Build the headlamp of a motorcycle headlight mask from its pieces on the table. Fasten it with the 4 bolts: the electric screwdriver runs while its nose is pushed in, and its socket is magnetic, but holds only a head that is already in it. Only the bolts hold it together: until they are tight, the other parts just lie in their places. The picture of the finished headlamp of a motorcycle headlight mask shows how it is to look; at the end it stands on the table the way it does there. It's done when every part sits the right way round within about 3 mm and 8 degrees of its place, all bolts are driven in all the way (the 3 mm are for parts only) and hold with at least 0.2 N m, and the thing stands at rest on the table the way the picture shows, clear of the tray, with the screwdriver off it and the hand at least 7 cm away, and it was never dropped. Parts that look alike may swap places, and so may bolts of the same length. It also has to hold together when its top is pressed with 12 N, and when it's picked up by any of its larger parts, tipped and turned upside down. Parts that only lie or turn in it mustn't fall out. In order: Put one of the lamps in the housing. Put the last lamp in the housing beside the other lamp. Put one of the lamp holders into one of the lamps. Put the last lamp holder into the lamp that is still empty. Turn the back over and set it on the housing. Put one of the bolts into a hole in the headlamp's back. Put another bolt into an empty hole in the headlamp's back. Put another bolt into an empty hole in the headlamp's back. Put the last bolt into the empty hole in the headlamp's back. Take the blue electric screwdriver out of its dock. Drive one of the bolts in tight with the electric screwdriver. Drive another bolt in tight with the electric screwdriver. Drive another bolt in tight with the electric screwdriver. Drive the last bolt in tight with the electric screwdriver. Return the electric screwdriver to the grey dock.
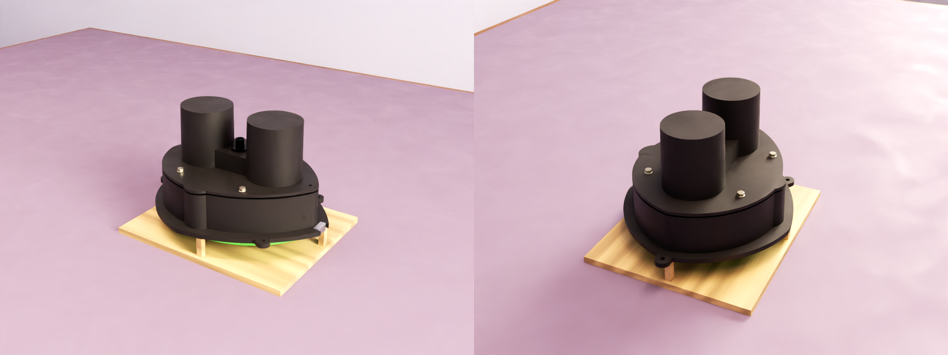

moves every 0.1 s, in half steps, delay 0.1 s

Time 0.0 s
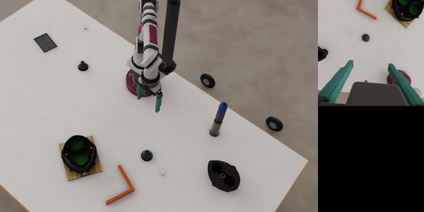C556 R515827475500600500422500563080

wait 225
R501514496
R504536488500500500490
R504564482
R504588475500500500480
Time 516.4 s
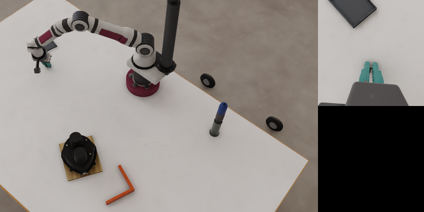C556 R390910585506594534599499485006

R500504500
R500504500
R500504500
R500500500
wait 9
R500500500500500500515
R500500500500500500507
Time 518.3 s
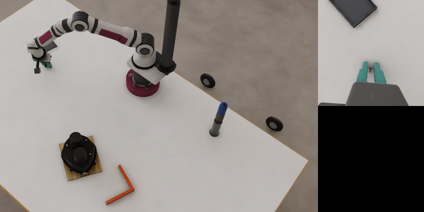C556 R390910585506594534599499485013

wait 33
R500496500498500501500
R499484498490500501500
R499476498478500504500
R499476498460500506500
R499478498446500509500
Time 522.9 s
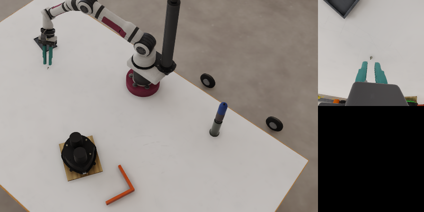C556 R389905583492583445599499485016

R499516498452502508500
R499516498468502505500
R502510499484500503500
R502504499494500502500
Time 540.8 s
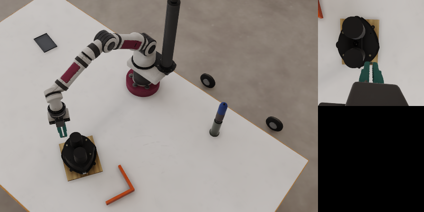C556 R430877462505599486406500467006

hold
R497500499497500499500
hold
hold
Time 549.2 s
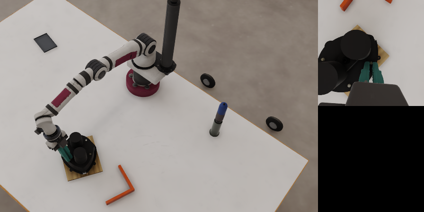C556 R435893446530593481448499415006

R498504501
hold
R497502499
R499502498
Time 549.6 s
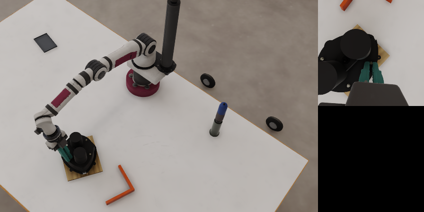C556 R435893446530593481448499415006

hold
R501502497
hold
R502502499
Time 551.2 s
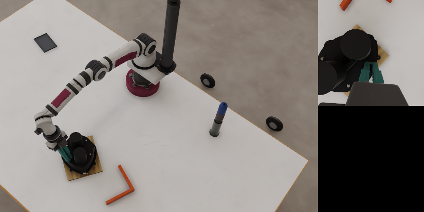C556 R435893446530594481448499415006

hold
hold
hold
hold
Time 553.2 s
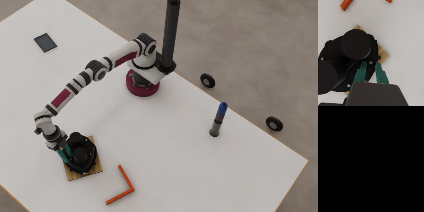C556 R435893446530593481448499415014

R500500500
hold
hold
hold
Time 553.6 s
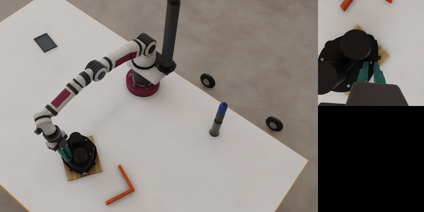C556 R435893446530593481448500415011

hold
hold
hold
hold
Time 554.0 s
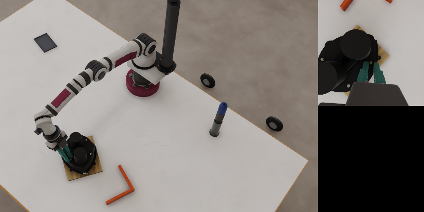C556 R435893446530593481448500415011

hold
hold
hold
hold
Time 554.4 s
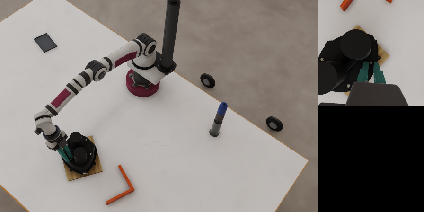C556 R435893446530593481448500415011

hold
hold
hold
hold
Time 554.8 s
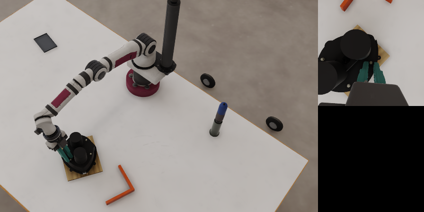C556 R435893446530593481448500415011

hold
hold
hold
hold
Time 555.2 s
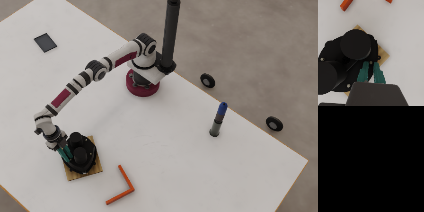C556 R435893446530593481448500415011

hold
hold
hold
hold
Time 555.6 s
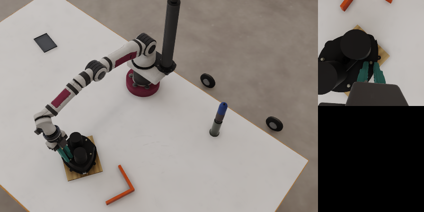C556 R435893446530593481448500415011

hold
hold
hold
hold
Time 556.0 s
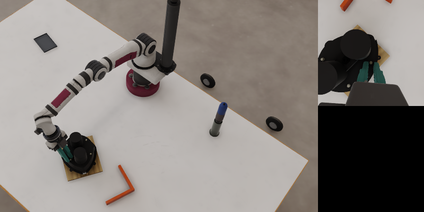C556 R435893446530593481448500415011

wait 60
R500498500
R498484494497500503500
R495468485493498505500
R498450465491494510500
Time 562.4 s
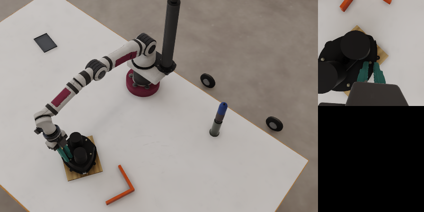C556 R435891445529594480448498415011

R509440446488488513500
R531434438486482514500
R552436437485478512500
R569442437487476511500
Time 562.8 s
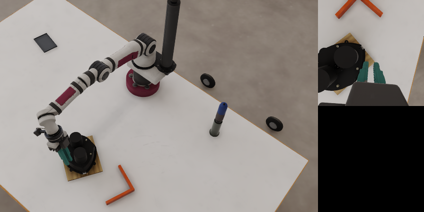C556 R439878435523594474458486411011

R579448442490474508500
R588454450492474507500
R594458454491474505505
R601460460493472505500
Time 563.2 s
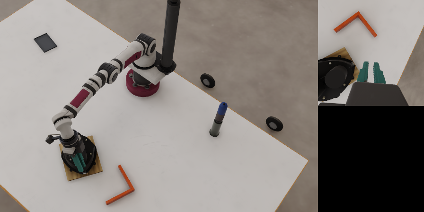C556 R456868423522593472476478406011

R603462466495472504508
R603464472495474504500
R603466479495474504504
R603466485497472503500
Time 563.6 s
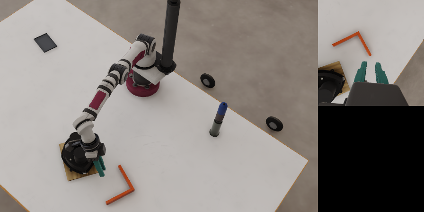C556 R477860417524593473495474404023

R605468491496472501503
R606468494496474501500
R608468498496472501503
R608470504499472503500
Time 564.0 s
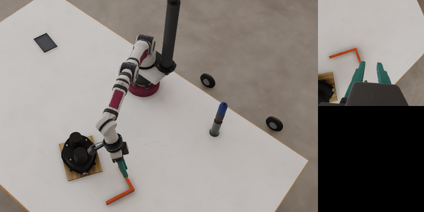C556 R499853415526593476515471405029

R606472511499472503504
R608474517498472501500
R608474523498472501503
R607476528501472502500
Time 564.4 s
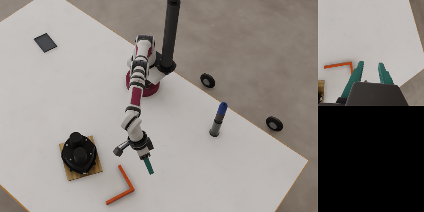C556 R521848417529594480534471411036

R605478533501472502503
R604482537501472502500
R604484542501472502503
R600486548503472501500
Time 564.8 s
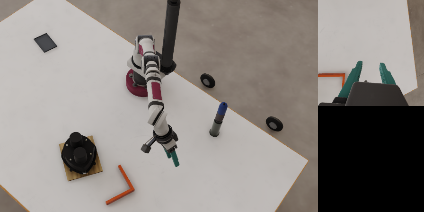C556 R543843425530594486552472419042

R599486552503472501504
R596486555503472501500
R593488560503470501504
R589490566503470501500
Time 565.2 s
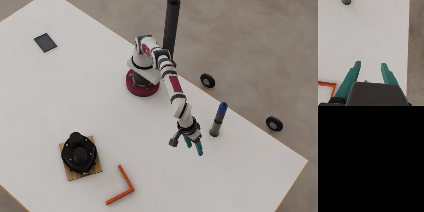C556 R564840435530595493568474431050

R587490571503470503504
R582490577505470502500
R578490583505470502504
R571494587506470504500
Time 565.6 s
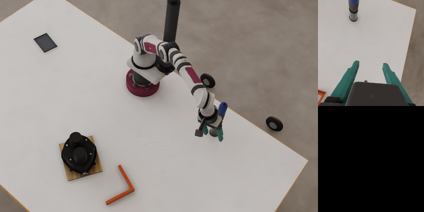C556 R581838451528596501582477447058

R566498591508470506504
R559504594508470506500
R551508597508470506500
R542514602512472509500
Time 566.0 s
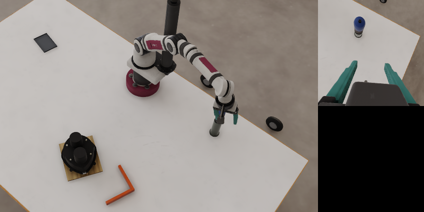C556 R595838470523597511592482465062

R532518603514474510500
R515528597517476513500
R498534585518482515500
R488532562515488514500
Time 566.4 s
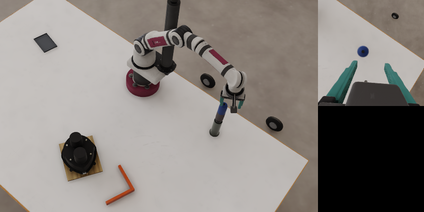C556 R600843490512597523598493481062

R484524538512494509500
R489514517
R495504504503500503500
R498500501
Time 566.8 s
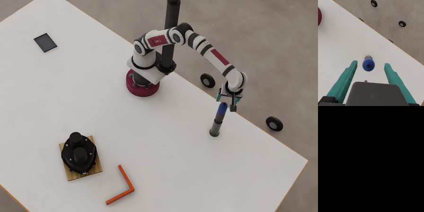C556 R598847497506595530599499485062

hold
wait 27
R500502500500500500495
R498514501
R497530503500502500494
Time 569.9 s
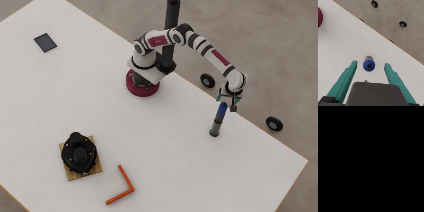C556 R598847497505595530599500485062

R496548506
R496562506
R498564505
R499558503
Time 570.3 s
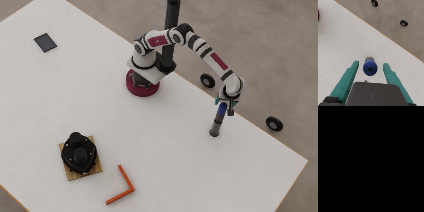C556 R597857498505595530599500484056

R500554500
R499552498
R499546498
R497538499
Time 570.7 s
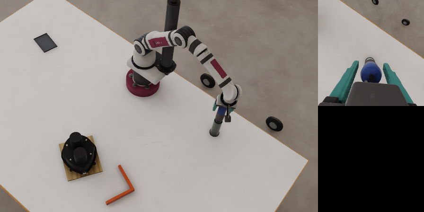C556 R597868498505595530599500484056

R499522498
R500510500
hold
hold
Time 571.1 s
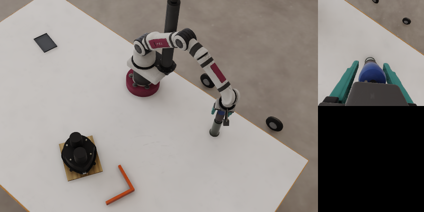C556 R597874498505595530599500484056

hold
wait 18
R500500500499500498460
R500500500499500498460
R500498500500500500460
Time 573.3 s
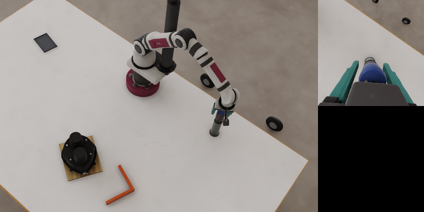C556 R597874498506595530599499484056

R500498500500500500460
R500500500500500500462
hold
hold
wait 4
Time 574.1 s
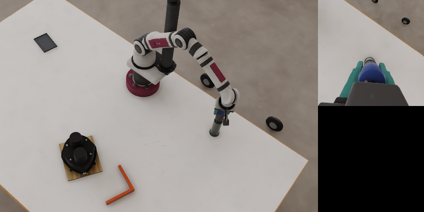C556 R597874498506595530599499484036

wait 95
R498486501
R498466501
R499442498
R503430497
R503424497
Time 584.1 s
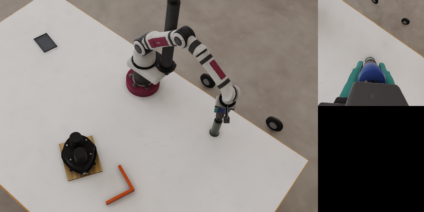C556 R596868498506595530599499484036

R501424502
R499424503500502500500
R498422501500506500500
R482418496500516500500
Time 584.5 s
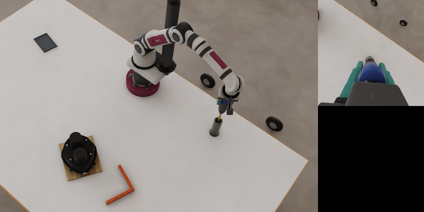C556 R596852498506595529599499483036

R461414491502530499500
R435422485503540501500
R417436481501542502500
R403448479501542502500
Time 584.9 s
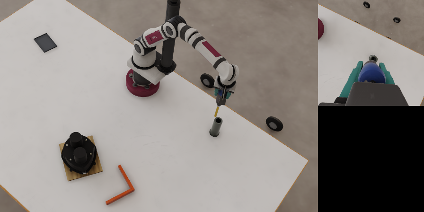C556 R589835496512595528594499465036

R396456477501542502500
R392464477501542502500
R390472477501540502500
R392478477501540504500
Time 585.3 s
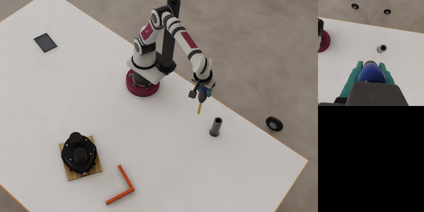C556 R568826491520595523579498438036

R393482474499538504500
R393484474499538503500
R391488475501538502500
R391490475501540502500
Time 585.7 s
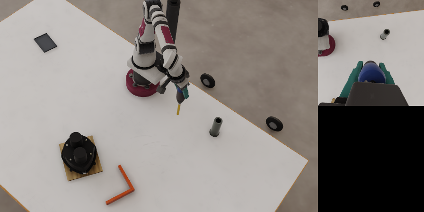C556 R546822486526595517559498419036

R391492475501538504500
R389494474499538504500
R385498475499538503500
R385502475501538502500
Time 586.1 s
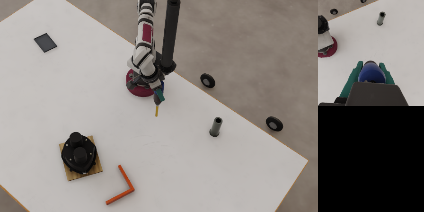C556 R524820481529595510534499406036

R387504474501538502500
R389506474501538502500
R390510475501540502500
R390512475501540502500
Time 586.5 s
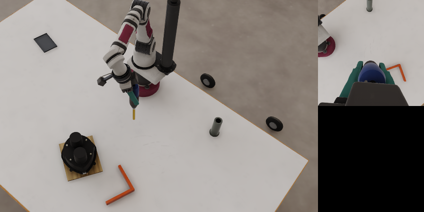C556 R501821476531595502507499400036

R389512474499540503500
R389516474499538503500
R390516475499540503500
R390520475501540502500
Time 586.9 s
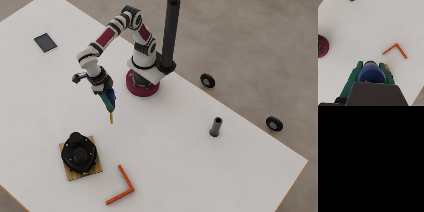C556 R479823471530595493480500402036

R391528475501540502500
R392536477499542503500
R395540478499542503500
R399548478499542503500
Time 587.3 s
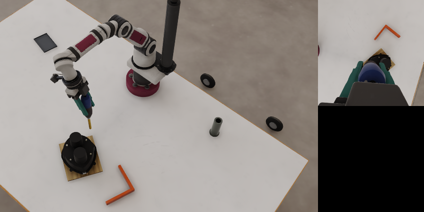C556 R457829466527595486453500412036

R407554478499544503500
R419564482499542503500
R437572488501538502500
R459566493501528502500
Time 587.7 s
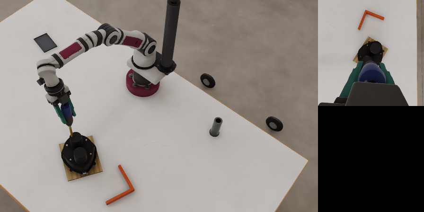C556 R438840461521595478429500429036

R480552497499518503500
R491530499498510501500
hold
hold
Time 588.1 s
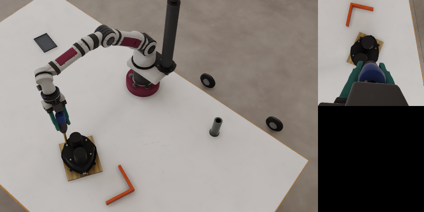C556 R432851460517595475420499440036

hold
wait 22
R500502500
R498508501
R498510501
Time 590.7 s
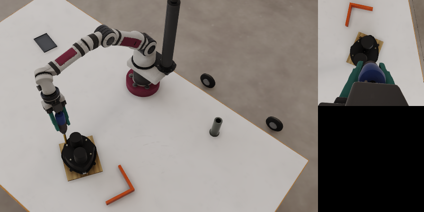C556 R432851460517595475419499441036

R497510499
R497510499
R498510501
R499508503
